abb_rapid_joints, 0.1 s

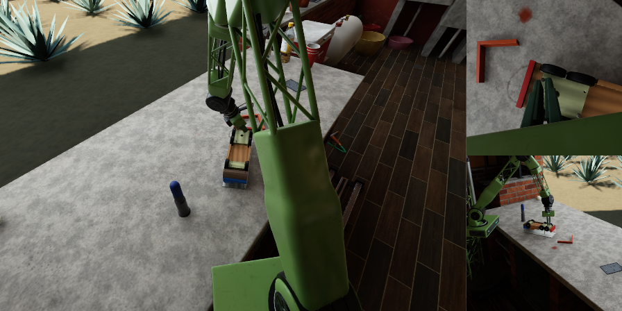R joints -12 37 122 -58 35 141, 733 25 101, 11 -48 -87, -97 -24 1, 6. Torso joints 580. Base. Head -8 48. Camera 18 184 739, 66 -9 -74, -14 -99 0
MoveAbsJ [-12.3,37.0,122.1,-58.5,35.2,141.4], vmax, fine, tool0;
g_MoveTo 5.8;
Set_torso [580.0];
Set_base [0.0,0.0,0.0];
Set_head [-7.9,48.0];

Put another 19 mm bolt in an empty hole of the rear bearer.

MoveAbsJ [-12.3,37.1,122.1,-58.6,35.1,141.5], vmax, fine, tool0;
g_MoveTo 0.0;
Set_head [-7.8,48.0];
